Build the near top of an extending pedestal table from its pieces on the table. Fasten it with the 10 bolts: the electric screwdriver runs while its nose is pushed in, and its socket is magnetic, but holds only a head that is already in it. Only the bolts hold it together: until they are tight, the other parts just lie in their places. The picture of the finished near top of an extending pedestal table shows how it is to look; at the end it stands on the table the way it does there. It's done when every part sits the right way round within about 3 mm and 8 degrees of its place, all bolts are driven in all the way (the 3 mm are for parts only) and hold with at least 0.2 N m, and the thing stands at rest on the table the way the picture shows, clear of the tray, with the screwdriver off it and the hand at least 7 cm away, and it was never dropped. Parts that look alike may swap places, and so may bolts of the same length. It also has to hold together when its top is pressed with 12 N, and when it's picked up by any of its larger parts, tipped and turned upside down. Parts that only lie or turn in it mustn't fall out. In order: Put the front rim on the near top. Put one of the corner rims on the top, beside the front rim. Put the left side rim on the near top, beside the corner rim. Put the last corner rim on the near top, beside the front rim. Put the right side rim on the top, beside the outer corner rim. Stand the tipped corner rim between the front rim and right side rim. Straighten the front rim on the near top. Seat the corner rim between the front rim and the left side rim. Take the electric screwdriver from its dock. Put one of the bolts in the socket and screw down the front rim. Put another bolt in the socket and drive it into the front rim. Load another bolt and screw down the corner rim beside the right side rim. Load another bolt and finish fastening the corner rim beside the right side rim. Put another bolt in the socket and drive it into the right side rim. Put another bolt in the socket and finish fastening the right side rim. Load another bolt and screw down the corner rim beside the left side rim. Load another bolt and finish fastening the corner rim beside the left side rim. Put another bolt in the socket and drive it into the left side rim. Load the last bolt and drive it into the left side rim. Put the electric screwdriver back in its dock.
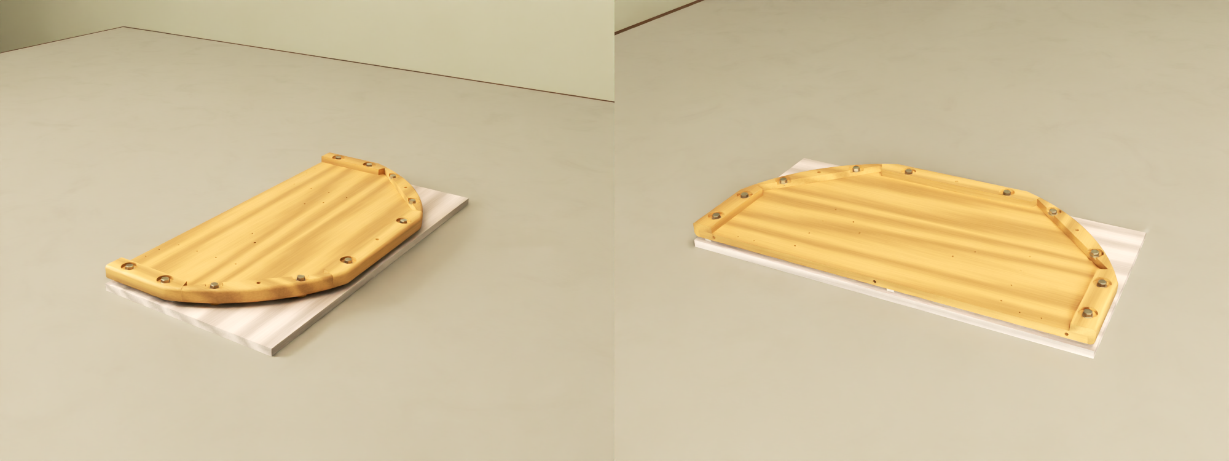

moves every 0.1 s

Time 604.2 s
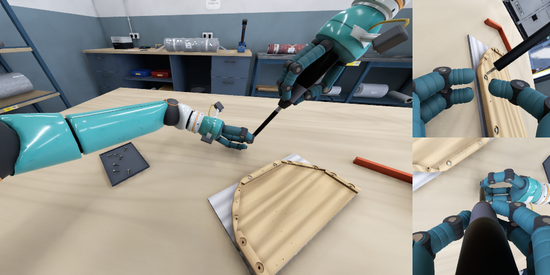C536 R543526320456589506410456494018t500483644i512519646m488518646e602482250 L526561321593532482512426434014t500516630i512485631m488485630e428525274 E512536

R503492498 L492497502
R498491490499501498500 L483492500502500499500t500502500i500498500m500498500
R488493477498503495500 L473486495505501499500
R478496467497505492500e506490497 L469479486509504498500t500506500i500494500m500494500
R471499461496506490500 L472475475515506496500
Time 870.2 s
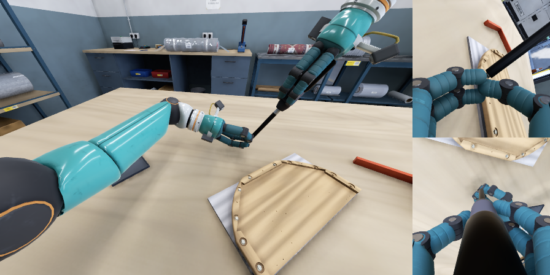C536 R542527322457590502437472427017t500483644i512521646m488515646e600472254 L527560322593531482512426434000t500505629i512497631m488498630e446533263 E512536

R501500500484532503500
R501500500483535503500 Lt500497498
R502501499482536503500
R502500498481536503500e503495498
R501500499483533502500
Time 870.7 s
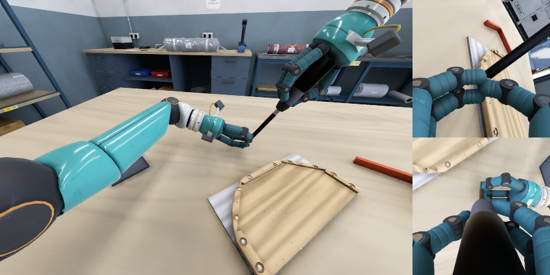C536 R543528321453588502412453500017t500483644i512520646m488515646e601470253 L527560322593531482512426434000t500505629i512497631m488498630e446533263 E512536

R501499500486529502500
R501500500
R500500501503493499500
R499499501511477498500
R498499501516468498500e496501503
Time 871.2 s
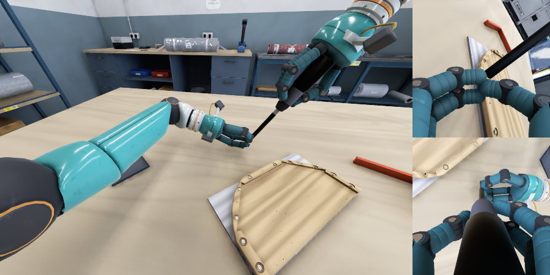C536 R543528322453588502412453496017t500483644i512520646m488515646e601471253 L527560322593531482512426434000t500505629i512497631m488498630e446533263 E512536

R498499500518464497500
R498498500519463497500i500469485
R498499500518464497500
R498499500518464497500e499500501
R498499500517467497500
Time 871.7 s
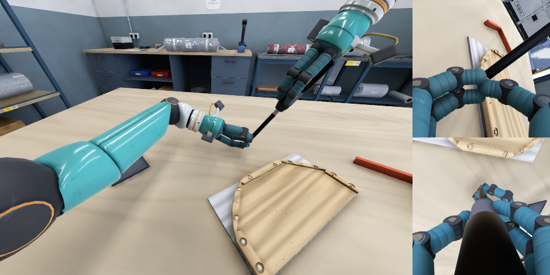C536 R542528322457590502438472427017t500483644i512521646m488515646e600472254 L527560322593531482512426434000t500505629i512497631m488498630e446533263 E512536

R499500499513474498500
R500500500506489499500
R500501500496508501500
R501501500489522502500
R501501501485529502500
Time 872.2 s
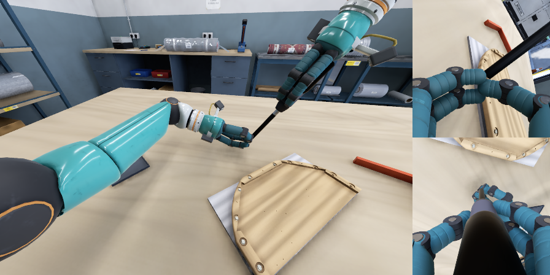C536 R542528322457590502438472427017t500483644i512521646m488515646e600472254 L527560322593531482512426434000t500505629i512496631m488498630e446533263 E512536

R501500501483533502500e500496500
R500500500483534502500
R501501499484532502500
R501501499486528502500
R501501500490520502500e502497498
